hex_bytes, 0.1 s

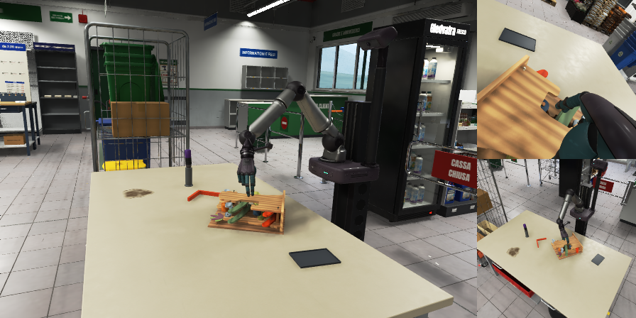R 73 446 1401, 14 99 3, -15 5 -99, 96, tips 15 -12 123, 23 103 125, 7 106 125, -10 40 66, -21 39 59. Base. Camera 573, 1 22 98, 100 -3 0

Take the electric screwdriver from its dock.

7D07837907C682D87D000800800800800800800800800800800800800800800800800800800
